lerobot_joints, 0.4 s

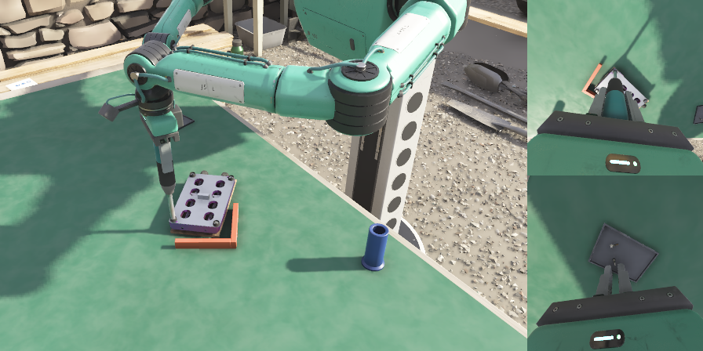R joints 34 64 -56 115 -117 83 -96, 458 -355 792, 0 0 -100, 62 78 0, 12. L joints 82 24 -85 81 83 -91 -133, 664 93 952, -1 0 -100, -16 -99 0, 34. Torso joints 646. Base. Camera 975 887 1527, -46 -66 -59, -82 57 0
{"right_j1.pos": 34.2, "right_j2.pos": 64.2, "right_j3.pos": -55.9, "right_j4.pos": 115.3, "right_j5.pos": -117.5, "right_j6.pos": 83.1, "right_j7.pos": -95.9, "right_grip.pos": 11, "left_j1.pos": 82.5, "left_j2.pos": 23.6, "left_j3.pos": -84.8, "left_j4.pos": 80.8, "left_j5.pos": 82.6, "left_j6.pos": -90.8, "left_j7.pos": -132.8, "left_grip.pos": 31, "t1.pos": 645.5, "forward.pos": 0.0, "left.pos": 0.0, "turn_left.pos": 0.0}

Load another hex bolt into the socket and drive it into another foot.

{"right_j1.pos": 34.2, "right_j2.pos": 64.2, "right_j3.pos": -55.9, "right_j4.pos": 115.2, "right_j5.pos": -117.4, "right_j6.pos": 83.1, "right_j7.pos": -96.0, "right_grip.pos": 11, "left_j1.pos": 82.5, "left_j2.pos": 23.6, "left_j3.pos": -85.0, "left_j4.pos": 80.6, "left_j5.pos": 82.5, "left_j6.pos": -90.9, "left_j7.pos": -132.9, "left_grip.pos": 22, "t1.pos": 645.3, "forward.pos": 0.1, "left.pos": -0.1, "turn_left.pos": 0.0}
